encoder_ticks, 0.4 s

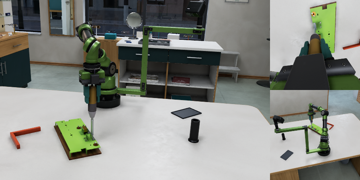R joints 23 39 49 72 -59 97 -38, 493 48 203, 0 0 -100, 53 -85 0, 35. Camera 1586 345 612, -95 -10 -31, -12 99 4
2308,2495,2604,2862,1381,3157,1610,35

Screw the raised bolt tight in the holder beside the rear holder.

2309,2496,2604,2865,1382,3152,1613,0
